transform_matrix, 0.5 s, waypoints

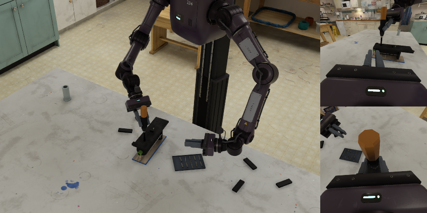R 510 170 202, 20 75 -63, 97 -26 0, 28. L 414 367 168, 63 -77 -10, -77 -63 -10, 10. Base. Camera 1302 1258 1332, -50 -62 -61, -78 62 1
right matrix: 0.164 0.966 0.201 0.510 0.611 -0.260 0.748 0.170 0.775 0.000 -0.633 0.202; gripper: 0.028
left matrix: -0.017 -0.773 0.634 0.414 -0.141 -0.626 -0.767 0.367 0.990 -0.102 -0.098 0.168; gripper: 0.010
base: 0.000 0.000 0.000

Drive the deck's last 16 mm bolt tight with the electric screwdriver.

right matrix: 0.172 0.965 0.198 0.510 0.618 -0.262 0.741 0.170 0.767 -0.005 -0.641 0.214; gripper: 0.000
left matrix: -0.018 -0.772 0.635 0.414 -0.141 -0.627 -0.766 0.367 0.990 -0.103 -0.098 0.167
